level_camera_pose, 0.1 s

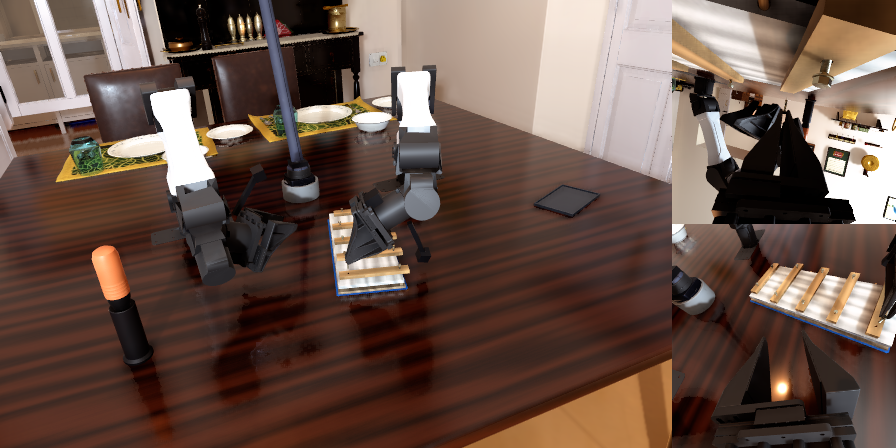R -134 444 873, 64 49 58, 66 3 -75, 45. L -5 484 787, -87 49 -5, 6 1 -100, 6. Camera 542, -3 46 89, 100 7 0
R467611468564549558566503425045 L499621447413549495506501400006

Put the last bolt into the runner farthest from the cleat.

R467611468564550558566503425045 L499622447413549495506500400000
